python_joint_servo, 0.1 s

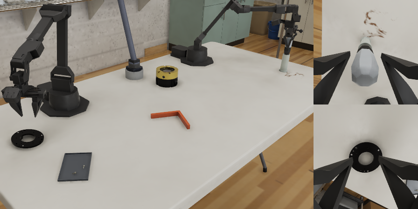R joints -59 -12 128 -1 63 -10, 195 -698 97, -1 -1 -100, 75 67 -1, 50. L joints -28 35 50 0 94 -14, 522 718 159, 1 1 -100, 25 -97 -1, 60. Camera 1310 -1138 703, -63 63 -45, 70 71 2
right.servo_j([-1.028, -0.210, 2.241, -0.012, 1.108, -0.181])
right.gripper.move(0.050)
left.servo_j([-0.491, 0.616, 0.873, -0.005, 1.638, -0.238])
left.gripper.move(0.060)

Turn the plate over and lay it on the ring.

right.servo_j([-1.006, -0.205, 2.260, -0.040, 1.091, -0.433])
